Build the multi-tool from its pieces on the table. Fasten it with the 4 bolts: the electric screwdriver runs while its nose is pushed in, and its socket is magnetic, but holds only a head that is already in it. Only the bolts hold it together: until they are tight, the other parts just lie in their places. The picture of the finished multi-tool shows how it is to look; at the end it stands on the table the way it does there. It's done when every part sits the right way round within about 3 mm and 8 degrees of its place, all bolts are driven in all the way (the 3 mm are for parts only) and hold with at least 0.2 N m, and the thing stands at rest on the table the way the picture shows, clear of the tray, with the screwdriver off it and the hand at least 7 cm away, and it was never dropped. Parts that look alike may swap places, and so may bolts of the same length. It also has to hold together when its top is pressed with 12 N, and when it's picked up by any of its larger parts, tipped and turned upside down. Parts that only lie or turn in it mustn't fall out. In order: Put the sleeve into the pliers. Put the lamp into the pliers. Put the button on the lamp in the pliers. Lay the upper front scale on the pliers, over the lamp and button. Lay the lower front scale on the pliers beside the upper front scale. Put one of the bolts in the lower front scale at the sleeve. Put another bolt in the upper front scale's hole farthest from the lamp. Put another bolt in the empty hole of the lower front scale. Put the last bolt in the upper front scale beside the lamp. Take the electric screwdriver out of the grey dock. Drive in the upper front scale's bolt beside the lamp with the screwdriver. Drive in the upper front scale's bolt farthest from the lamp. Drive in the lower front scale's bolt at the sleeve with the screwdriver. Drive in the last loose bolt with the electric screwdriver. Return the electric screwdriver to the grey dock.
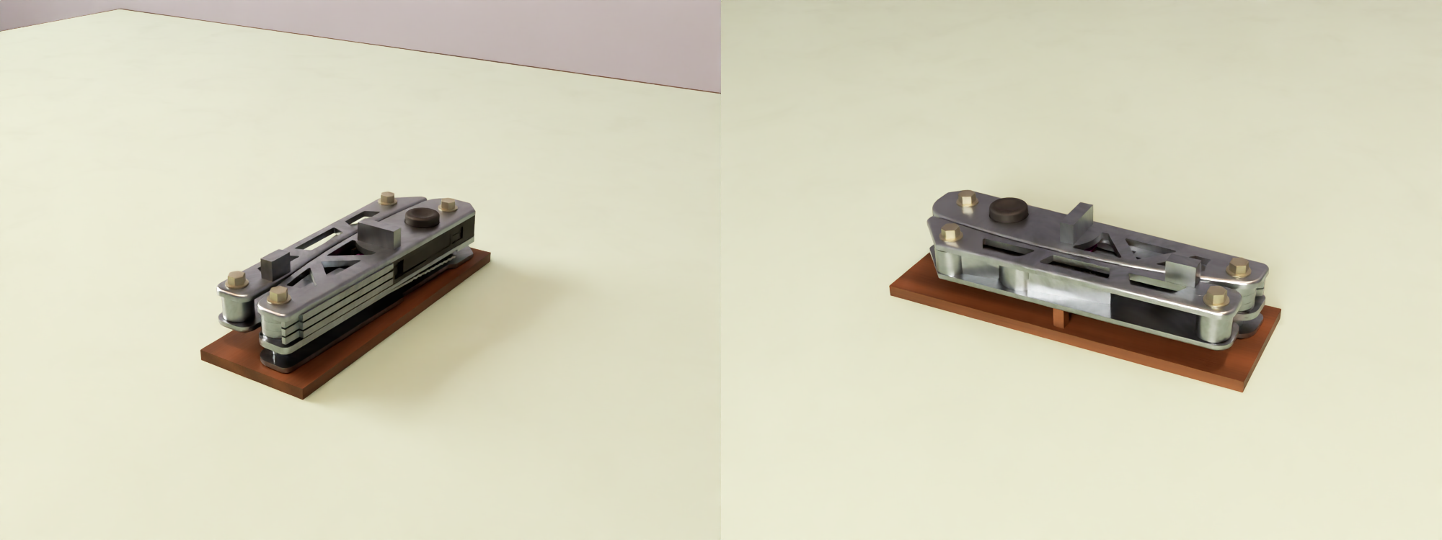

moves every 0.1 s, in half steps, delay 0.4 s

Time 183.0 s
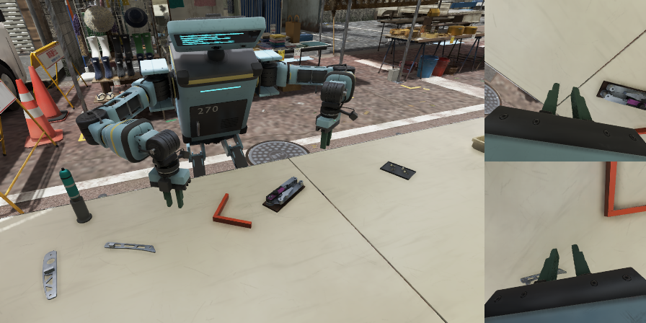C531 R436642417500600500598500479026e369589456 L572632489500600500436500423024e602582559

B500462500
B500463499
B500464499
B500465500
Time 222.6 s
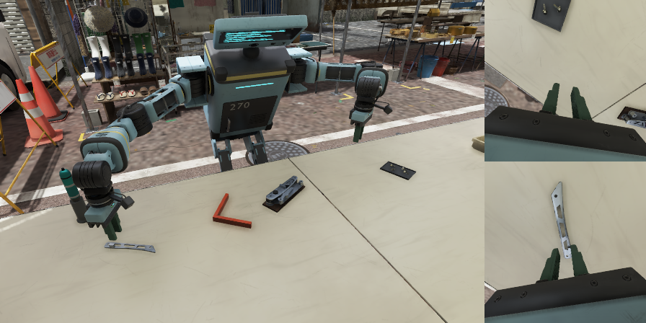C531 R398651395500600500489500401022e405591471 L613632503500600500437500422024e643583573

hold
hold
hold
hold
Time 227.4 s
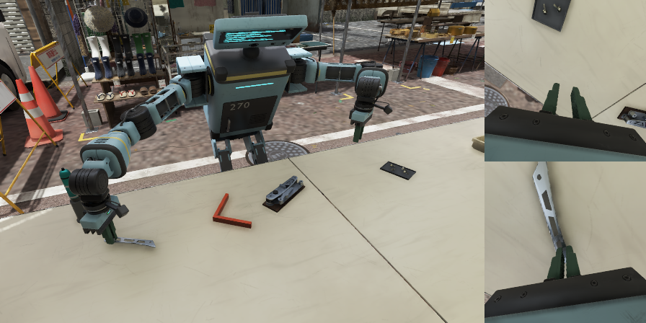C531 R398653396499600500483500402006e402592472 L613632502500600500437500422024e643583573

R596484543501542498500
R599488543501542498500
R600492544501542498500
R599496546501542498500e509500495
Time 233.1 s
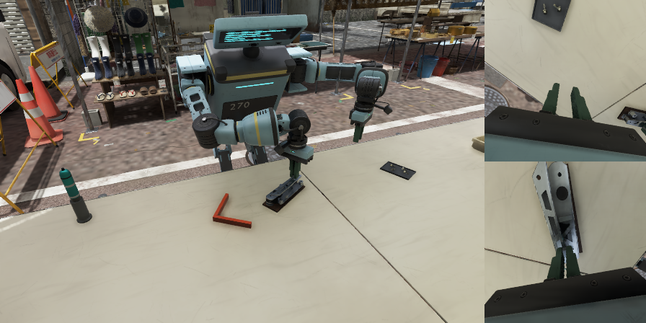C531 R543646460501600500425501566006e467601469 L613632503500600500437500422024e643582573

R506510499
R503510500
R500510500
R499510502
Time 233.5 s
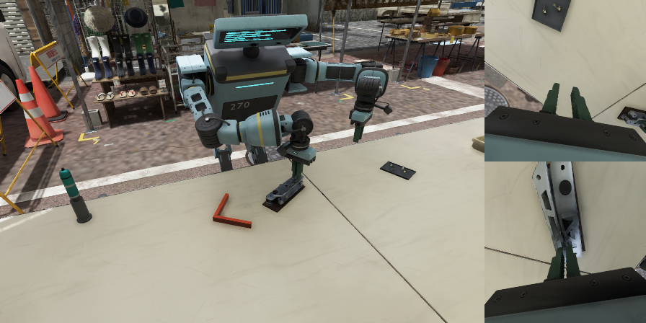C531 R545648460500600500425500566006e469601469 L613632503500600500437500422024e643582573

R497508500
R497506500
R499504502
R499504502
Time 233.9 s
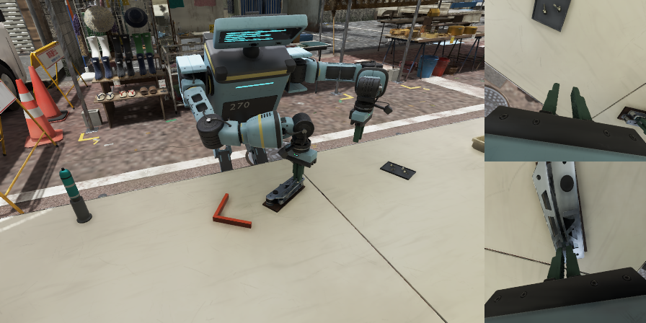C531 R546650460501600500425501566006e469603470 L613632503500600500437500422024e643582573

hold
hold
R500500500
hold
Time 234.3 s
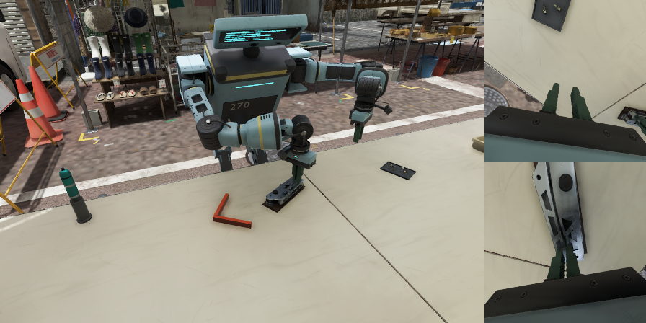C531 R545652461501600500425501566006e469603470 L613632503500600500437500422024e643582573

R500502500
hold
hold
hold
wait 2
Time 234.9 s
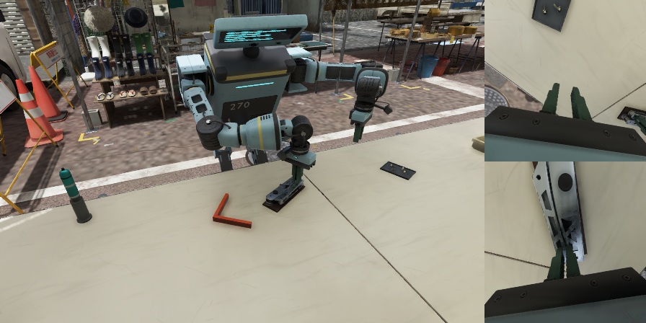C531 R545652461501600500425501566006e468603470 L613632503500600500437500422024e643582573

hold
hold
hold
hold
hold
R500500500502500501514
R500500500502500501509
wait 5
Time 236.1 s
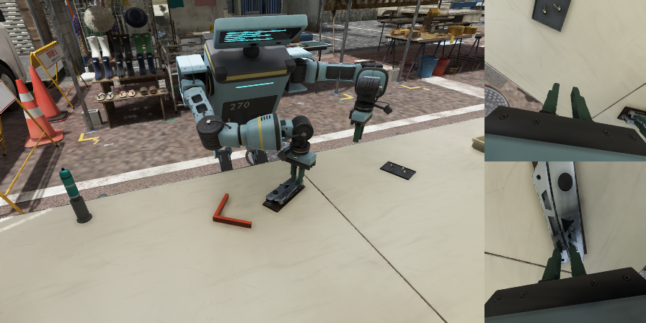C531 R545652461500600501425500566015e469603470 L613632503500600500437500422024e643582573

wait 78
R498494499 L506502499
R496478499 L522504498500496500500
R486464499 L543510494500490500503
R458462495 L564516490500484500500
R429468489500500500504e431490478 L580522487500482500496
R410474487 L590530487500480500500
R401476490 L596538489500480500500
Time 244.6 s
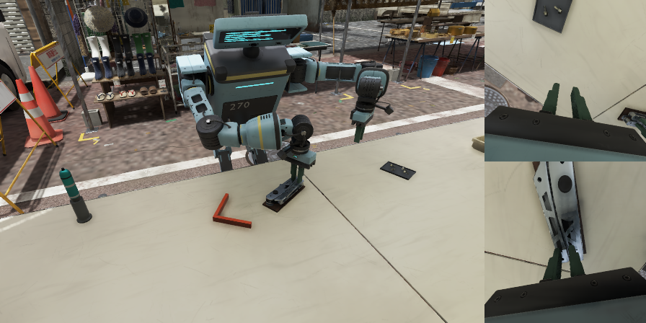C531 R544649461500600500425500566015e467602469 L616632502500600500439500421024e643583574

R401478490e402486488 L592544491498480499497
R400482487e399468491 L580544493500482497500
R399484486 L562542490498486499500
R398486487502500501504 L543538491498490499500
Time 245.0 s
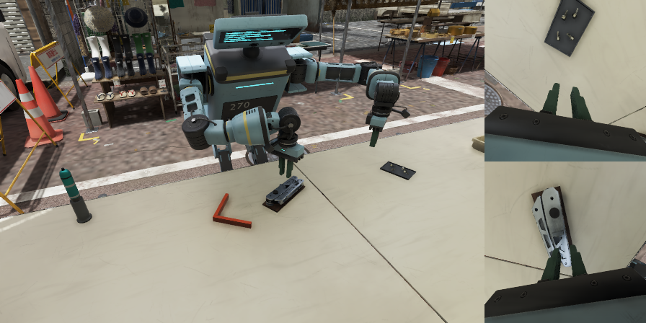C531 R528642458501600500425500566019e450601465 L634638500500600500450500413023e644585576

R399486488e406488515 L525532494
R401486490 L510524498500498500500
R402486488 L503512500500498500500
R400488487
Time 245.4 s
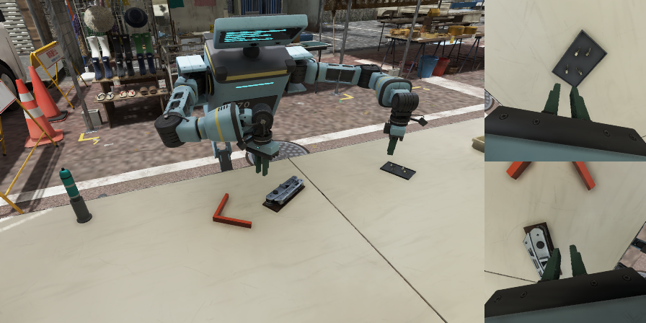C531 R506638456501600500425500566019e428596465 L650648498500600500461500408020e643587574

R399490488
R401490490499502502504
R403490489e423480546
R411492490
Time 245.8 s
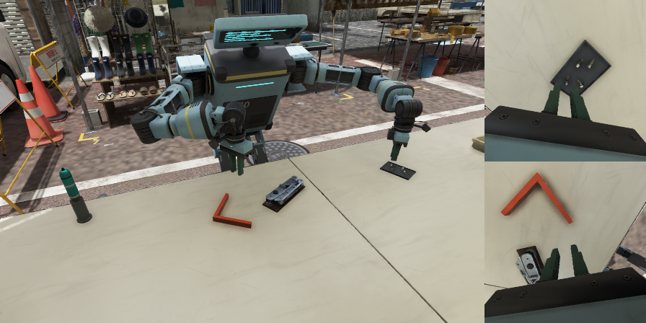C531 R484635453500600500425500566023e407594470 L653652498500600500463500407020e643588573

R423494490502500501497
R438494494
R455494495
R471498495
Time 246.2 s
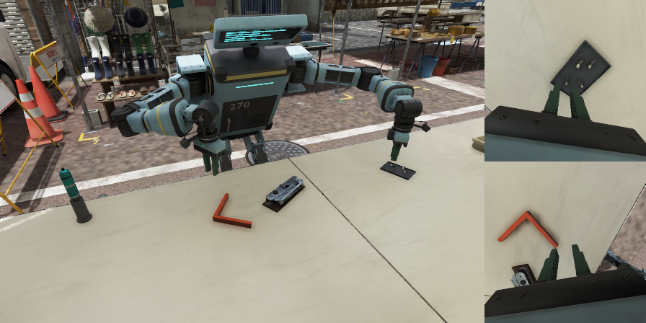C531 R463633451500600500425500566027e390590480 L652652498500600500463500407020e643588574

R485500496
hold
hold
hold
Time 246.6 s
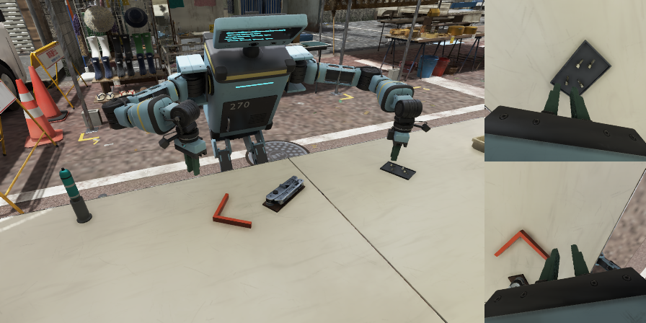C531 R450632449500600500425500566024e383588486 L652652498500600500463500407020e643588574

hold
hold
hold
hold
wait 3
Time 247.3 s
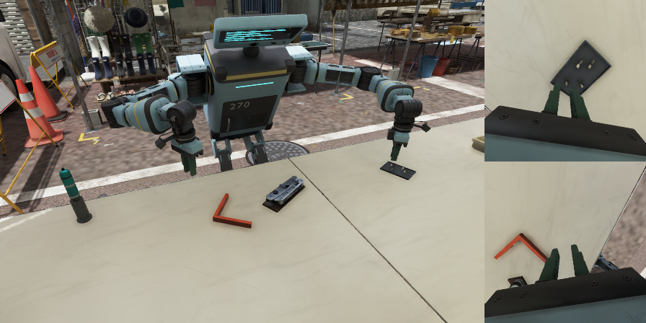C531 R449632449500600500425499566024e383588486 L652652498500600500463500407020e643588574

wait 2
L498500499500500500495
L496506499500498500500
L490512500500496500500
L488518503500494500500
L489520504500494500500
L493522502500496500500
L497522500500498500503
L498518499500498500500
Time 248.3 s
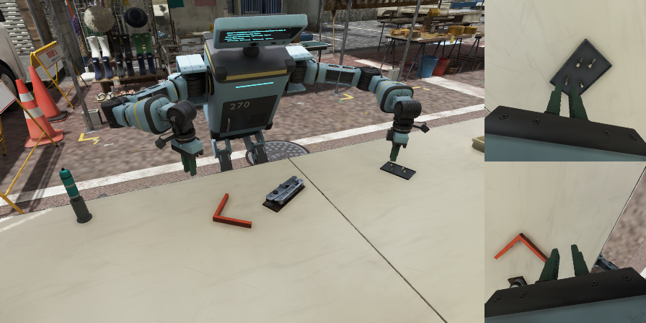C531 R449632449500600500425499566024e383588486 L651653497500600500465500406015e643589574

L500512497500498500495
L498508499
L500506500
hold
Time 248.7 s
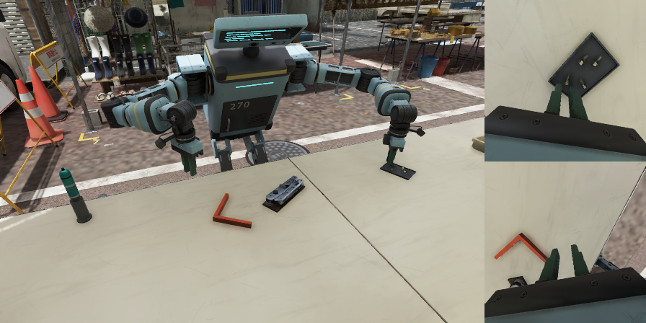C531 R449632449500600500425499566024e383588486 L650658498500600500468500405018e643591573

hold
hold
hold
hold
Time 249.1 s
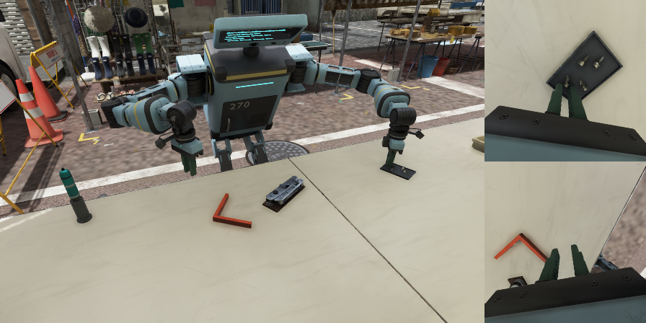C531 R449632449500600500425499566024e383588486 L650660498500600500469500405013e643591573

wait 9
L500500500500500500487
hold
hold
hold
hold
hold
hold
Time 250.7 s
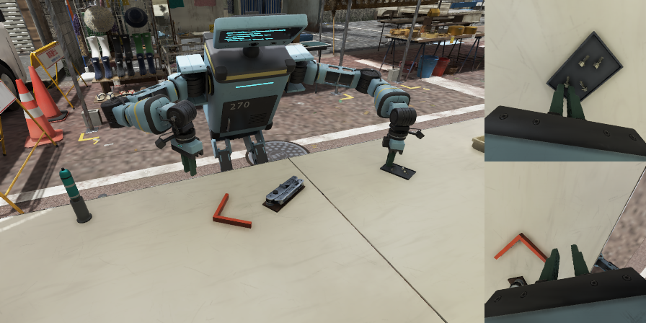C531 R449632449499600500425499566024e383588486 L650660498500600500469500405008e643591573

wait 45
L500498500
L497484500
L493468499
L471460492495498506500e503482505
L440462482492494514500
L418468478491490521500
L405474475489488527500
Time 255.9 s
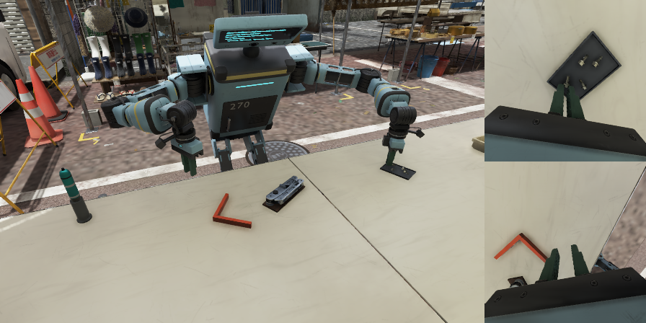C531 R449632449499600500425499566024e383588486 L649656498500600500469500405008e643590574

L399480473489488530500
L397484472490486528500
L396486470493486531500e497504485
L394490472495486532500
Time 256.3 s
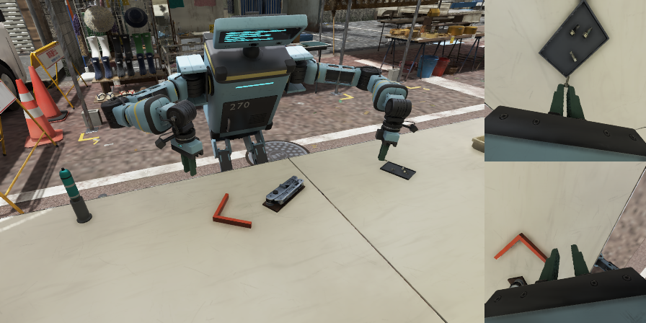C531 R449632449499600500425499566024e383588486 L632649493486599492476489404008e643589574

L394490472498486532500
L392490475501486531500
L393488473502486532500
L393488473504486534500e489516466
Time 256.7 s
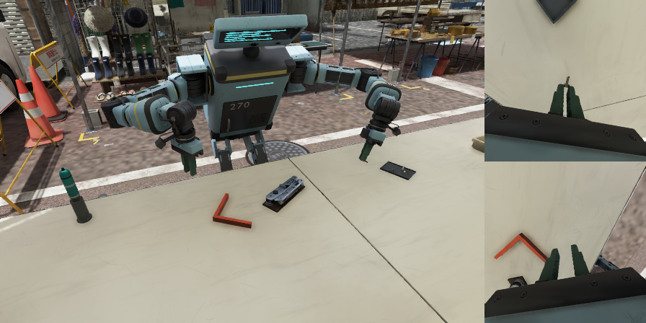C531 R449632449499600500425499566024e383588486 L609646487466593484490480403008e642590571

L396490473507486533500
L399490473509486533500
L403490474511488532500
L408494477512490530500
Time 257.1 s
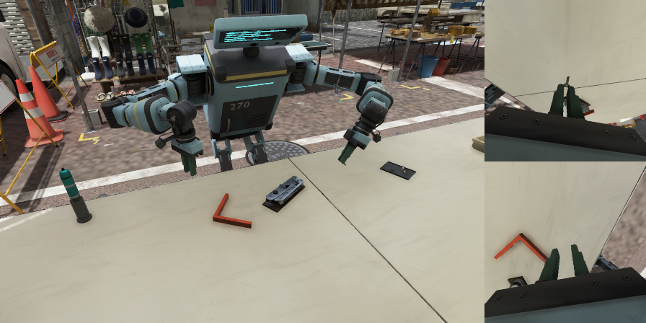C531 R449632449499600500425499566024e383589486 L586644481447582481506481402008e640594564

L423496482510490526500
L438498484509492520500e483516473
L456500491507494513500
L472504493505496509500
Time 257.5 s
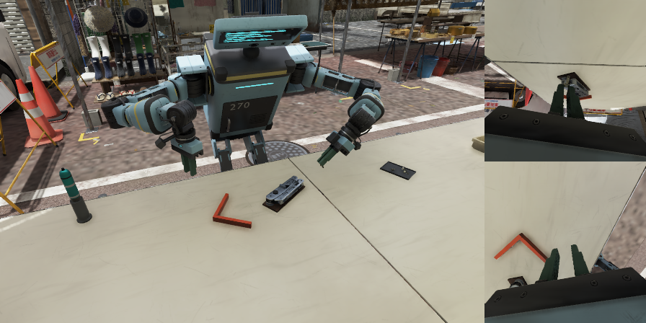C531 R449632449499600500425499566024e383589486 L564642475430569482518492402008e636600555

L484504497
hold
hold
hold
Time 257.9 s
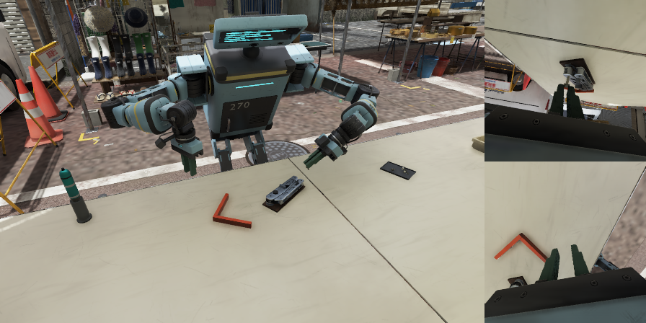C531 R449632449499600500425499566024e383588486 L554642472423562482523500403008e632604550

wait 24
L500500497
L497500495
L493500492
L493500489
L495502491
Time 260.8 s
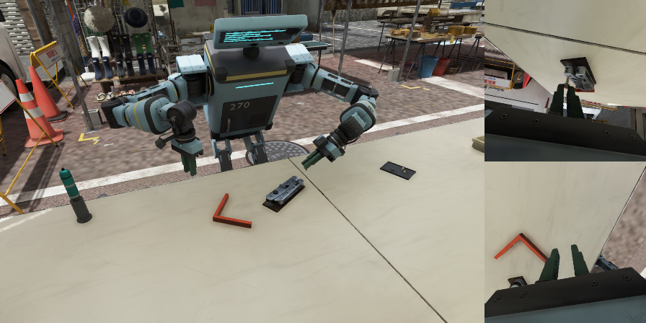C531 R449632449500600500425499566024e383588486 L553642472423561482523500403008e632604550

L495502491
L495500491501500498500
L495500491
L495500491
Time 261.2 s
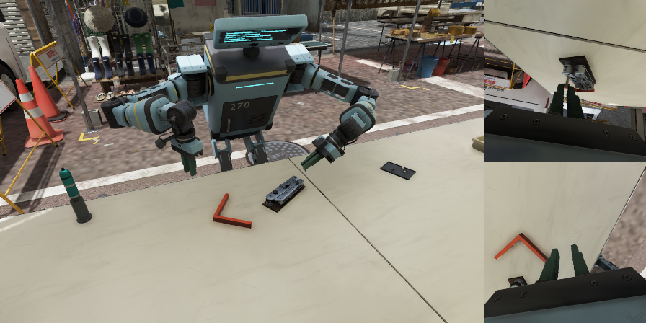C531 R449632449499600500425499566024e383588486 L552642470423561482523500403008e631604548

L495500491498500499500
L493500489
L493502489
L495504491
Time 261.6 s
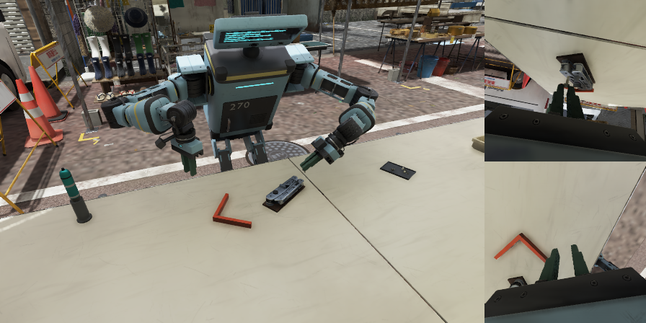C531 R449632449499600500425499566024e383588486 L551642468424562482523501403008e630604545

L495506493
L495506493501500498500
L493506492
L493506492
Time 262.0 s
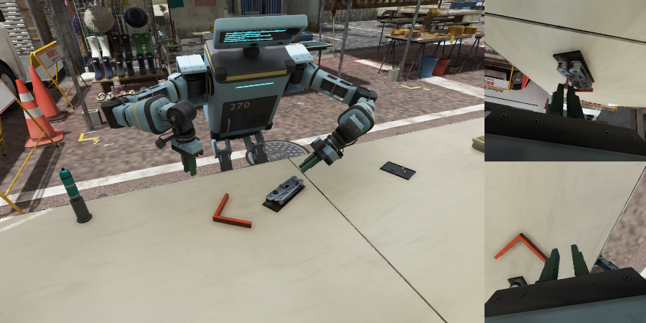C531 R449632449499600500425499566024e383588486 L549642466424562482523500403008e628605543

L493506492
L495506491
L496506492
L497506495
